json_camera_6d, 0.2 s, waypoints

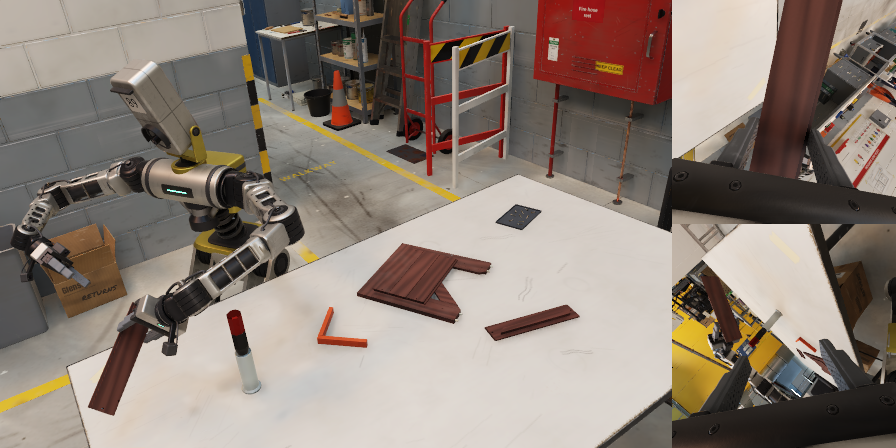R -706 148 1525, 82 52 -25, 6 35 94, 80. L -450 242 1258, -74 43 51, -67 -49 -55, 57. Base. Camera 982, -11 -87 -49
{"right": {"position": [-0.706, 0.148, 1.525], "rotation": [-0.576, 0.778, -0.251, 0.059, 0.346, 0.937], "gripper": 0.080}, "left": {"position": [-0.450, 0.242, 1.258], "rotation": [-0.014, 0.755, -0.655, -0.670, -0.493, -0.554], "gripper": 0.057}, "base": [0.000, 0.000, 0.000]}

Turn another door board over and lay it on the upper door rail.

{"right": {"position": [-0.696, 0.152, 1.515], "rotation": [-0.505, 0.847, -0.163, 0.200, 0.299, 0.933], "gripper": 0.080}, "left": {"position": [-0.481, 0.212, 1.298], "rotation": [0.043, 0.856, -0.515, -0.604, -0.388, -0.696], "gripper": 0.047}, "base": [0.000, 0.000, 0.000]}
